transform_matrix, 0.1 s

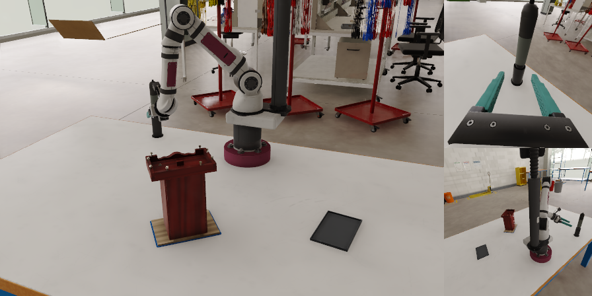R 2 -370 125, -67 -61 -43, -69 73 4, 59. Camera 1274 463 649, -83 -37 -41, -40 92 -2
matrix: -0.292 -0.687 -0.665 0.002 -0.324 0.725 -0.607 -0.370 0.900 0.038 -0.435 0.125; gripper: 0.059

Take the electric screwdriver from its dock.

matrix: -0.309 -0.648 -0.696 -0.015 -0.266 0.762 -0.591 -0.382 0.913 0.003 -0.408 0.118
